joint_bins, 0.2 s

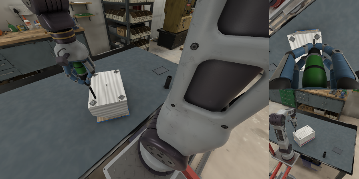R joints -16 -3 119 -1 64 -45, 659 98 323, 1 -1 -100, 49 87 -1, 4, tips 19 -10 145, 18 10 145, -18 12 145, -18 -11 145. Torso joints 357. Base. Camera 292 138 570, 53 -45 -72, -65 -76 0

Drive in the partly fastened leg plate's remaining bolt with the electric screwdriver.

124 129 128 128 127 132 0 128 128 128 128 128 128 128 128 128 128 128 128 128 128 128 128
